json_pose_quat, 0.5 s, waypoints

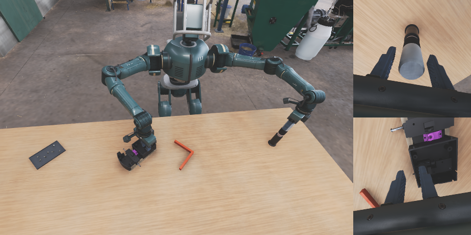R 542 -292 109, 0 -1 -100, -80 -61 0, 25. L 546 479 182, 0 0 -100, -49 87 0, 56. Base. Camera 1002 -257 863, -64 15 -75, 16 99 6
{"right": {"position": [0.542, -0.292, 0.109], "rotation": [0.003, 0.896, -0.444, 0.004], "gripper": 0.025}, "left": {"position": [0.546, 0.479, 0.182], "rotation": [0.001, 0.253, -0.967, 0.001], "gripper": 0.056}, "base": [0.000, 0.000, 0.000]}

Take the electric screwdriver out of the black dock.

{"right": {"position": [0.542, -0.292, 0.108]}, "left": {"position": [0.545, 0.480, 0.147], "gripper": 0.054}}
